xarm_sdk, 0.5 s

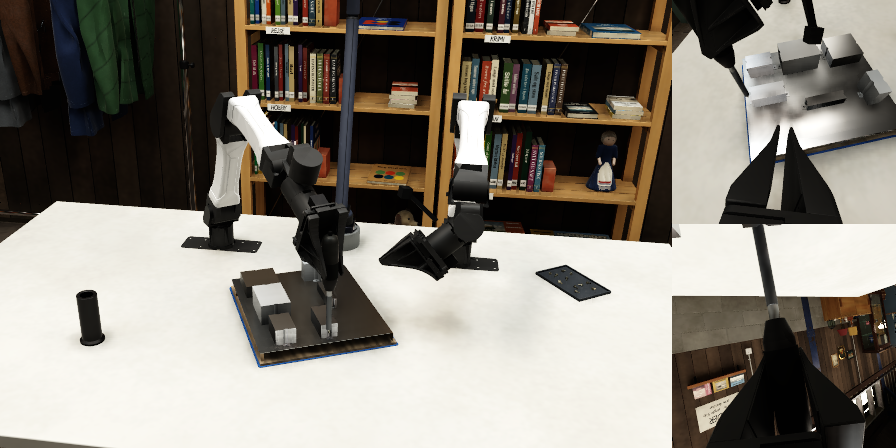R 505 47 178, 72 55 -43, -61 79 0, 33. L 389 139 155, 23 -75 -62, -97 -11 -22, 10. Camera 1689 208 791, -91 -12 -40, -14 99 2
right.set_servo_cartesian([505.0, 47.0, 178.0, -179.5, 64.7, -141.9])
right.set_gripper_position(370)
left.set_servo_cartesian([388.6, 138.8, 155.2, -160.4, -48.8, -98.5])
left.set_gripper_position(119)

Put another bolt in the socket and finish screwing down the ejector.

right.set_servo_cartesian([504.4, 47.3, 172.3, -179.5, 64.7, -142.0])
right.set_gripper_position(257)
left.set_servo_cartesian([388.8, 138.6, 155.3, -160.4, -48.8, -98.6])
